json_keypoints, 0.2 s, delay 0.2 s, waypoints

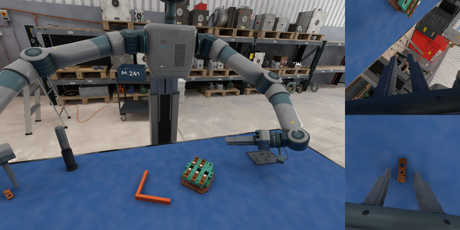R 533 -734 30, 0 0 -100, 62 -78 0, 47. L 551 175 124, -60 -72 -35, 32 -61 72, 23. Base. Camera 1069 -253 551, -86 24 -44, 25 97 4
{"right": {"points": [533.7, -734.0, 149.8, 512.3, -708.0, 29.8, 554.0, -760.7, 29.8]}, "left": {"points": [623.1, 261.3, 165.6, 558.0, 161.4, 139.8, 544.1, 188.0, 108.5]}, "base": [0.0, 0.0, 0.000]}

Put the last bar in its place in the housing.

{"right": {"points": [542.1, -725.4, 145.9, 523.1, -702.5, 25.9, 560.1, -748.7, 25.9]}, "left": {"points": [623.3, 261.2, 165.6, 557.8, 161.5, 139.8, 543.9, 188.1, 108.6]}, "base": [-0.2, 0.2, 0.001]}
